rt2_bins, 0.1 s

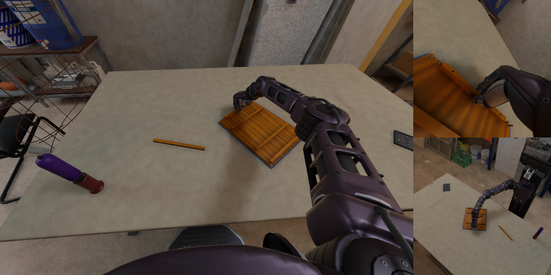R 672 -209 26, 3 -4 -100, 81 59 0, 7, tips 13 26 105, 18 45 106, 3 46 105, -10 45 102, -24 41 92. Base. Head -4 53. Camera 126 -8 512, 61 -5 -79, -8 -100 0

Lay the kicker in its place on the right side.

0 128 128 128 128 128 128 255 128 128 128 128 128 128 128 128 128 128 128 128 128 128 128 128 128 128 128 128
